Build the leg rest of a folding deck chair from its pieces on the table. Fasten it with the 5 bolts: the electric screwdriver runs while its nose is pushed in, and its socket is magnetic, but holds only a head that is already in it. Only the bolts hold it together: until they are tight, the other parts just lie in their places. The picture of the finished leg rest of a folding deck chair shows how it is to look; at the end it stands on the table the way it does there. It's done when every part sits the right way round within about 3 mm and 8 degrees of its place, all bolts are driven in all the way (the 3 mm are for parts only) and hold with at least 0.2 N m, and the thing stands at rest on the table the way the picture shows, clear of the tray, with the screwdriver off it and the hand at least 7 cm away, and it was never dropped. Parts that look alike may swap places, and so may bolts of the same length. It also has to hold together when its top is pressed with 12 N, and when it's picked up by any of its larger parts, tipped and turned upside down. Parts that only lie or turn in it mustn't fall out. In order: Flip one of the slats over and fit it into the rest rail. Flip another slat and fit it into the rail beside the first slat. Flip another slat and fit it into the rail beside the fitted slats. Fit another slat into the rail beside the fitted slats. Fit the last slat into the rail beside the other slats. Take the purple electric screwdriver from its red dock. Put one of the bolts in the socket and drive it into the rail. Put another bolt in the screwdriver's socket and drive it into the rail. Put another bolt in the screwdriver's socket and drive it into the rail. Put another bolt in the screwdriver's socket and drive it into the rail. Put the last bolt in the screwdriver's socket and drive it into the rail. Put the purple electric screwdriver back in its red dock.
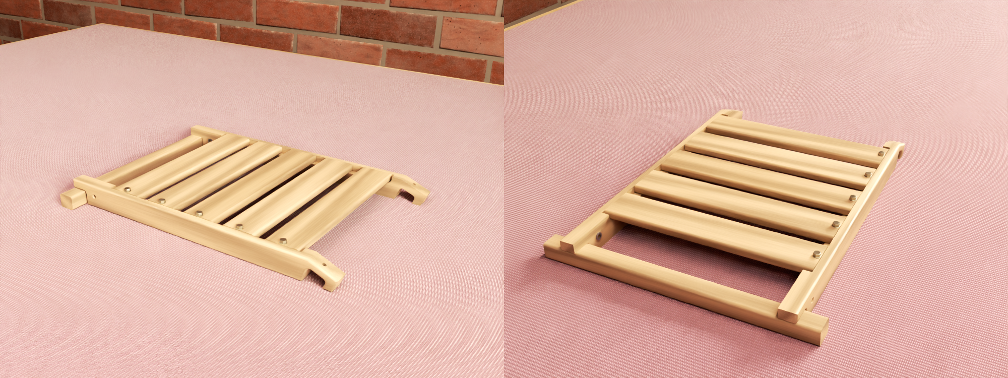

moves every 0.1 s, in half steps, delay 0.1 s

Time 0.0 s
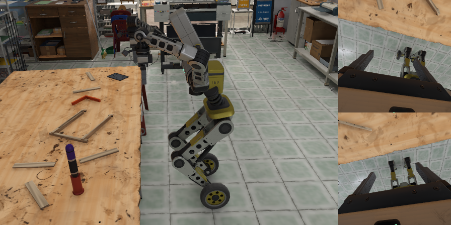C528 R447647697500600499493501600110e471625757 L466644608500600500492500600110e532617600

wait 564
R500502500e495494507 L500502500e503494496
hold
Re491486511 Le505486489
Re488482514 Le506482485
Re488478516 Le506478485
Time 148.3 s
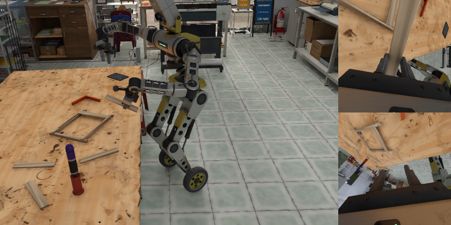C528 R395661729514576436538556574052e413627831 L436696638469581550528458586033e523663621

R474492546532468558500 L525536402463478467500
R472490548533466554500 L524534404462480469500
R472490548535466552500 L522534410464480472500
R472492546539466547500 L518536425469482478500
R473490542538468543500 L514538442476486483500
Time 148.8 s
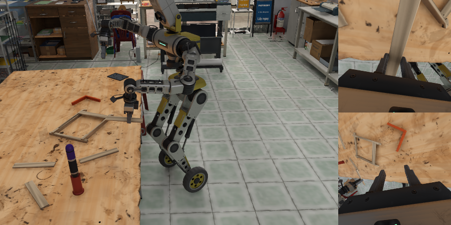C528 R387658743481591463480533592052e414622832 L443706610492599511497488599033e517657620

R478490533533472536500 L509534459484492488500
R483492526526478527500 L505526475489496493500
R488496518516486518500 L501518490494498497500
R493498511509492509500 L500514498
R497500506504498503500
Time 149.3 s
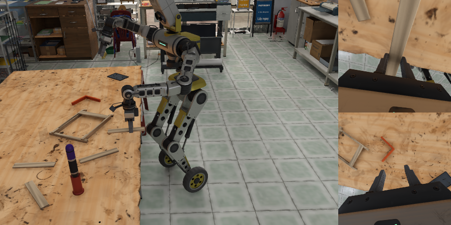C528 R382656750463591479457503590052e414621831 L445713602500600500491500600033e514658621

hold
hold
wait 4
B500500499
R501500506 L492500503 B500500491
R503500520500504500500 L477500511500504500500 B500500477
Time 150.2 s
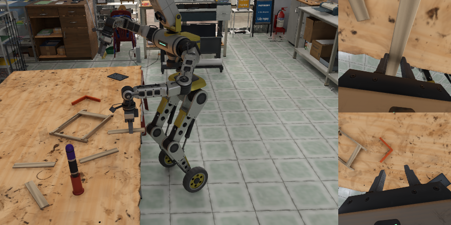C528 R382656751462590480456501590052e414621832 L445714602500600500491500600033e514658621

R503500540500508500500 L457498524500510500500 B500500461
R505500554500512500500 L444498532500512500500 B500500448
R509500553500512500500 L444500536500512500500 B500500438
R512500545500510500500 L454500532498510500500 B500500432
R511500535500508500500 L467500527498508500500 B500500429
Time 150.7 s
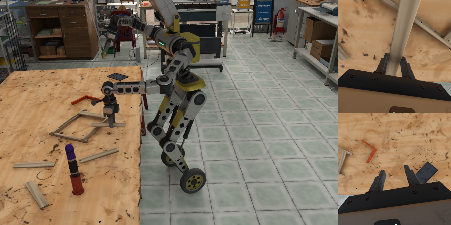C528 R387656781459590490478501597052e435625851 L413714621500600500514500599033e485659627

R509500521500506500500 L480498519 B500500429
B500500434
R497500492502498500500 L505500493 B500500442
R489500481502496498500 L515500478500496502500 B500500453
R480500470500492498500 L526500464502492502500e528496468 B500500467
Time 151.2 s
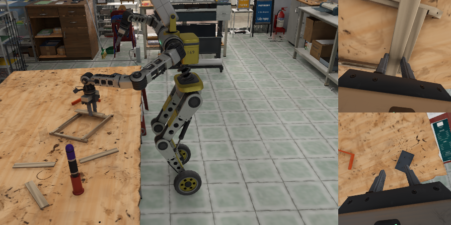C528 R403656815457590502506501600052e468627868 L382714654500600499542501591033e453659641

R474500459500490500500 L534500451502490500500 B500500482
R472500453500488500500 L539500444500488500500
R472500455500488500500 L536502449500488500500
R480498468500492500500 L528502464500492500500
R490498483500496502500 L516500482500496498500
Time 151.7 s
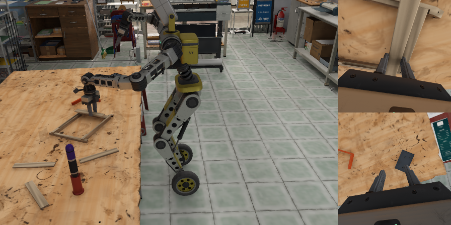C528 R401656811458591501503501600052e466623867 L385714650499600500539501592033e456658635

R495500495 L507498493500498498500
hold
hold
hold
R502500500
hold
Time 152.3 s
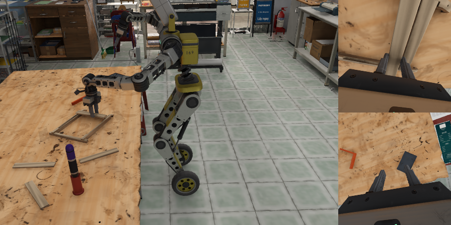C528 R399656809457590500502501600052e464622866 L387714647500600500537500593033e458658633

R500500500
hold
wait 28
L498502500504500499500
L494502501508500501500
L488506504516500502500
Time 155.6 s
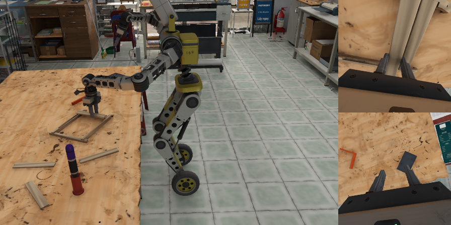C528 R399656809457590500502501600052e464622866 L387714647500600502537498593033e458658633

L485508506522502501500
L483512506522502501500
L485512506520500501500
L490514503514500502500
L496514501506500501500
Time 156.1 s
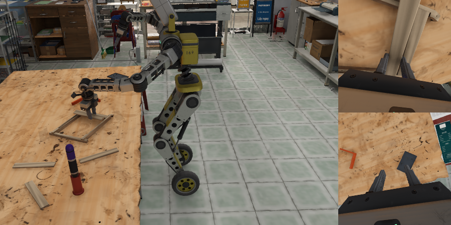C528 R399656809457590500502501600052e464622866 L383717648499598520538482591033e455660636

L500512502
L502508502500500498500
L504506499497500496500
L504504497497500494500
L504502497497500494500
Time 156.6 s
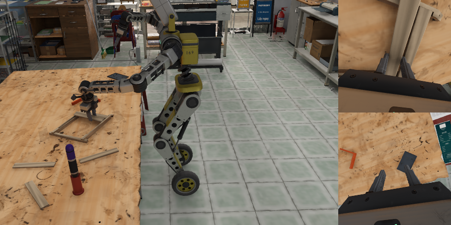C528 R399656809457590500502501600052e464622866 L383719649502598520538481591033e454661637

L502504500497500494500
hold
L500504500499500496500
L500504498499500496500
hold
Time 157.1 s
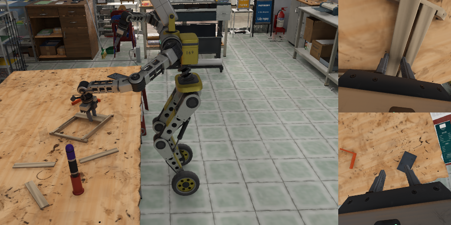C528 R399656809457590500502501600052e464622866 L384720648505598519537480591033e453660639

L500502500498500498500
hold
hold
L500502500
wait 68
L500502500500500498515
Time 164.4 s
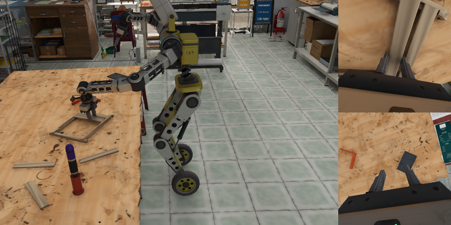C528 R399656809457590500502501600052e464622866 L383721648506598518537481591033e452660640

L500502500500500498511
hold
L500500500
L500498500
L500494498
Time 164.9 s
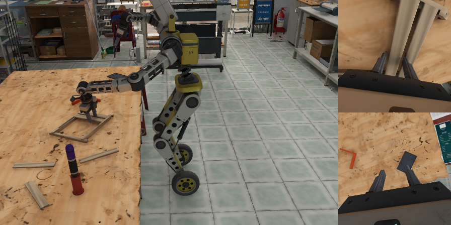C528 R399656809457590500502501600052e464622866 L384721648507598518537481591044e451660640

L500486498
L499476496
L499464496
L499450496
L502440498500500500508
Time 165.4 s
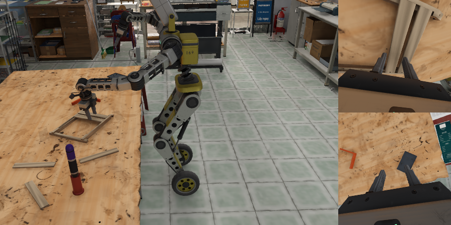C528 R399656809457590500502501600052e464622866 L383714648507598518537481591044e451659639

L504438497
L504438499
L504446499
L502456502
L503470504
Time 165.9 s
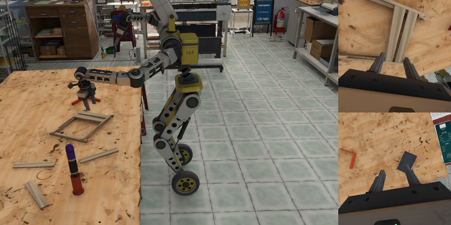C528 R399656809457590500502501600052e464622866 L384699647507598518537481591052e452653636

L500482502
L500492500
hold
L500500502
hold
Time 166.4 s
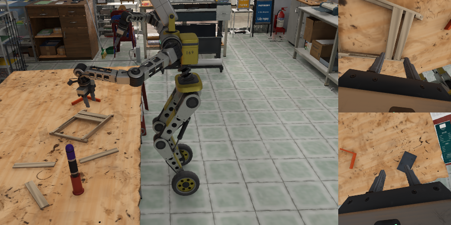C528 R399656809457590500502501600052e464622866 L384695648507598518537481591052e452651636

hold
Le501494496
Le503482492
Le503474490
Le503470490
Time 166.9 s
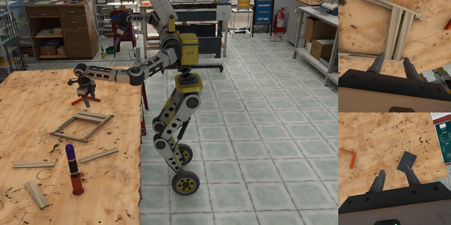C528 R399656809457590500502501600052e464622866 L385695648507598518537481591052e452650635

Le503470492
Le501468494
Le501468494
Le501470496
Le500470498
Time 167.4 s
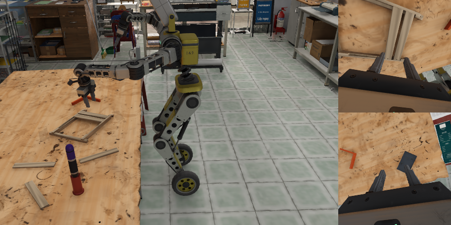C528 R399657809457590500502501600052e464622866 L385695648507598518536481591052e452641633

Le500466498
Le498470500
Le498470502
Re500496500 Le496468503
hold
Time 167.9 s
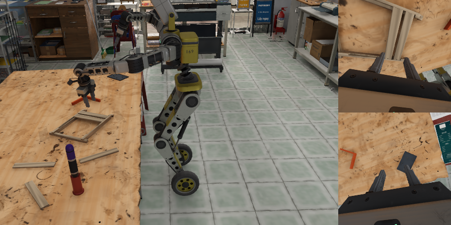C528 R399656809457590500502501600052e464620866 L385695648507598518536481591052e452633633

hold
hold
hold
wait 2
R500500500
B500500498
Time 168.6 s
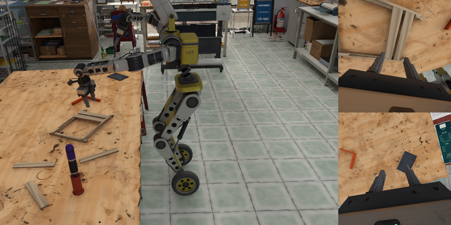C528 R399656809457590500502501600052e464622866 L385695648507598518536481591052e452631633

R503500504 L497500504500502500500 B500500493
R506500513500504500500 L490500513500504500500 B500500486
R511500521500506500500 L483500524500506500500 B500500477
R516500526500506500500 L480500529500506500500 B500500469
R518500526500506500500 L478500533500506500500 B500500462
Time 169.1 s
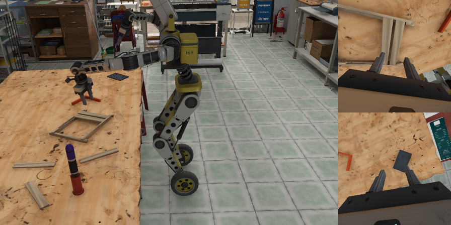C528 R405656818457590504510500600052e471623869 L377695658509598518544480588052e445631638

R519500524500506500500 L480500533500506502500 B500500456
R519500522500508500500 L484500532500508502500 B500500449
R519500522500508500500 L486500530500506500500 B500500443
R519500520500506500500 L488500530500506500500 B500500437
R518500518500504500500 L490500530500506500500 B500500432
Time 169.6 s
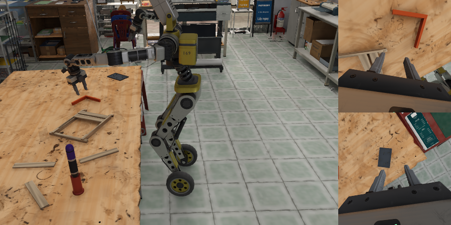C528 R429656844460590515537501593052e508626875 L359695698513598515566480572052e418633665

R518500514500504500500 L492498527500506500500 B500500428
R516500512500504500500 L495498525 B500500425
R513500508500504500500 L497500521500502500500 B500500421
R513500506500504500500 L498500516500504502500e498494518 B500500419
R513500504 L500500516 B500500417
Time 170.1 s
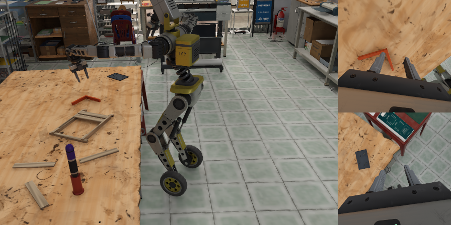C528 R462656863466590526562501578052e541628872 L352695744517598511584480550052e402633693

R508500503500502498500 L500498512 B500500417
R506500501 L501500508500502500500 B500500416
B500500417
R500500500 L500500498 B500500418
R496500499 L497500494500498500500 B500500421
